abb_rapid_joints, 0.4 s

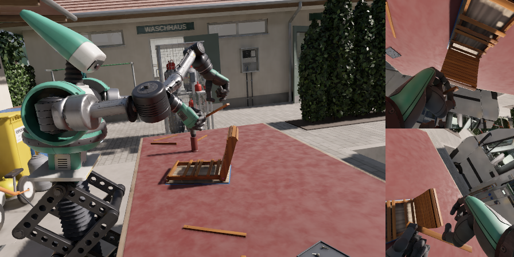R joints 99 19 -64 81 64 -91 27, 589 -12 333, -2 -14 -99, 89 44 -8, 13, tips 17 28 107, 17 67 108, 6 43 74, -10 40 66, -21 39 60. L joints 89 18 -80 110 32 -103 -52, 535 18 268, 84 52 -14, -15 49 86, 0, tips 18 -36 106, 19 -52 107, 7 -45 63, -10 -43 56, -22 -42 51. Torso joints 226. Base. Camera 357 -1045 481, 11 97 -22, 99 -14 -9
T_ROB_R: MoveAbsJ [98.8,18.8,-64.4,80.7,63.7,-90.8,27.1], vmax, fine, tool0;
T_ROB_R: g_MoveTo 12.6;
T_ROB_R: Set_thumb [17.3,27.5,106.6];
T_ROB_R: Set_index [17.3,66.8,107.6];
T_ROB_R: Set_middle [6.1,43.5,73.9];
T_ROB_R: Set_ring [-9.9,40.1,66.0];
T_ROB_R: Set_little [-21.0,38.7,60.1];
T_ROB_L: MoveAbsJ [89.5,17.7,-80.3,109.5,32.4,-103.2,-52.3], vmax, fine, tool0;
T_ROB_L: g_MoveTo 0.0;
T_ROB_L: Set_thumb [17.7,-35.8,106.3];
T_ROB_L: Set_index [19.3,-52.4,107.2];
T_ROB_L: Set_middle [6.8,-44.8,62.5];
T_ROB_L: Set_ring [-10.5,-42.6,55.7];
T_ROB_L: Set_little [-21.9,-41.6,50.7];
Set_torso [225.8];
Set_base [0.0,0.0,0.0];

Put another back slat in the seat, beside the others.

T_ROB_R: MoveAbsJ [93.4,26.7,-62.1,91.6,65.6,-90.3,29.4], vmax, fine, tool0;
T_ROB_R: Set_thumb [17.3,27.5,105.8];
T_ROB_R: Set_index [17.3,66.6,107.5];
T_ROB_R: Set_middle [5.8,43.9,73.3];
T_ROB_R: Set_ring [-9.9,40.0,65.7];
T_ROB_R: Set_little [-20.9,38.6,60.1];
T_ROB_L: MoveAbsJ [89.5,17.6,-80.3,109.5,32.4,-103.2,-52.3], vmax, fine, tool0;
T_ROB_L: Set_thumb [18.5,-39.6,105.0];
T_ROB_L: Set_index [20.0,-47.4,104.0];
T_ROB_L: Set_middle [6.8,-44.8,62.8];
T_ROB_L: Set_ring [-10.7,-42.6,55.6];
T_ROB_L: Set_little [-21.2,-40.8,51.5];
Set_base [0.0,-0.1,0.0];
